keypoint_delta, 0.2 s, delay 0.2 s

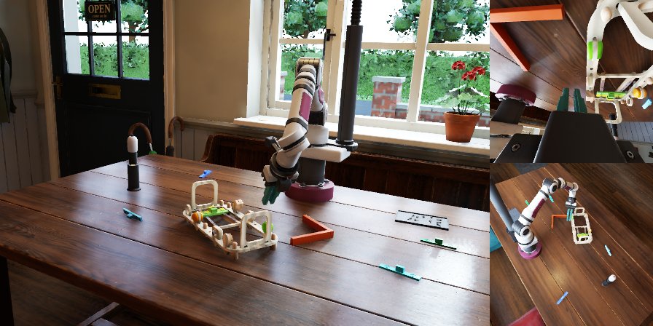R 77 379 1102, -17 78 60, -95 5 -32, 9. Camera 471, 1 24 97, 100 -3 0

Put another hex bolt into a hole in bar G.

R580521491541498499530503508
